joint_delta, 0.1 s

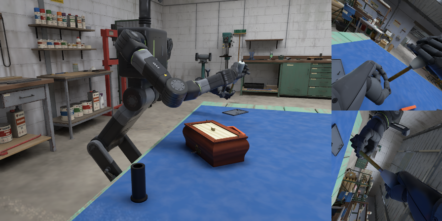R joints 51 17 -62 89 -57 15 38, 525 150 269, 79 61 -11, -56 77 30, 0, tips 18 66 115, 21 78 126, 4 42 122, -12 59 120, -29 66 108. L joints -13 14 2 124 37 -36 57, 438 172 149, 51 -80 -32, -84 -54 1, 0, tips 18 -41 106, 19 -53 107, 6 -45 63, -10 -43 56, -22 -42 51. Torso joints 313. Base. Camera 586 -1255 401, -34 91 -24, 94 35 -1

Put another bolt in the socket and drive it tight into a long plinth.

R492498501502496494492500t501518488i500496500m501492496r500500500l500500500 L497502499498503508497500t501497499i501506495r500500500l500500500 B500500500
